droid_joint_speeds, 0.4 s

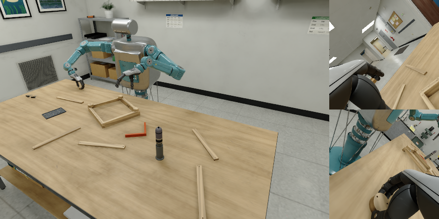R joints 103 90 -121 91 131 -66 -107, 343 -459 21, 0 0 -100, 0 100 0, 34, tips 15 21 124, 24 71 126, 6 71 125. L joints 44 65 -14 116 64 -57 15, 571 321 262, 40 -14 -91, -85 31 -42, 96, tips 15 12 123, 21 -106 124, 4 -106 125. Torso joints 231. Base. Camera 1477 1157 761, -75 -45 -49, -50 86 -2

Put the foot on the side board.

[0.11, 0.12, 0.19, 0.11, -0.12, -0.23, 0.20, 0.79, 0.000, 0.000, 0.000, 0.000, 0.000, 0.000, 0.000, 0.000, 0.000, 0.00, 0.00, 0.00, 0.00, 0.00, 0.00, 0.00, 0.00, 0.000, 0.000, 0.000, 0.000, 0.000, 0.000, 0.000, 0.000, 0.000, 0.000, 0.000, 0.000, 0.000]
